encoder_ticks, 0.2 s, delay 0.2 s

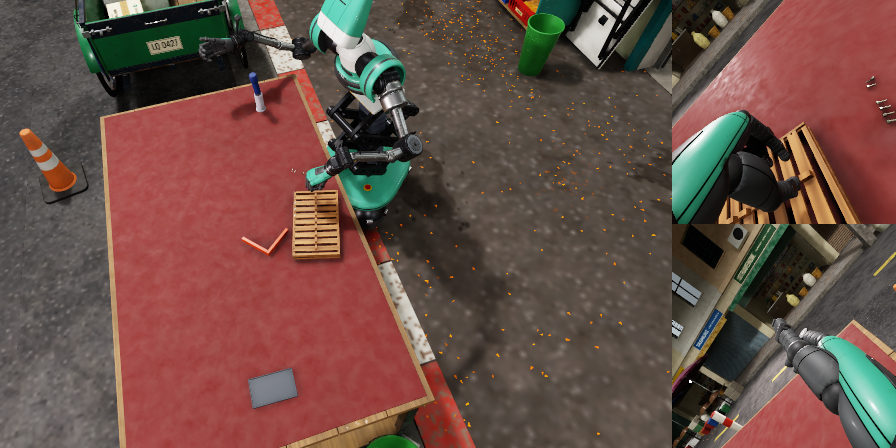R joints 19 42 21 115 66 -35 75, 608 -352 286, 64 76 4, 76 -64 3, 0, tips 64 96 80, 23 80 105, 5 84 111, -13 78 105, -32 68 91. L joints 28 59 8 101 78 -78 -24, 543 395 89, 6 -3 -100, -85 52 -7, 11, tips 15 -29 124, 15 -65 126, 6 -44 75, -10 -40 66, -21 -39 59. Torso joints 145. Base. Camera 1102 1458 1579, -29 -48 -83, -84 54 -2
2264,2528,2288,3354,2796,1654,2906,0,64,96,80,23,80,105,5,84,111,-13,78,105,-32,68,91,2365,2716,2135,3195,2935,1165,1775,11,15,-29,124,15,-65,126,6,-44,75,-10,-40,66,-21,-39,59,145,0,0,2048

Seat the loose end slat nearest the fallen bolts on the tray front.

2264,2528,2288,3354,2796,1654,2906,0,65,96,80,23,79,105,5,84,111,-13,78,105,-32,68,91,2348,2706,2132,3191,2923,1182,1773,11,15,-29,125,15,-65,126,6,-43,75,-10,-40,67,-21,-39,59,145,0,0,2048
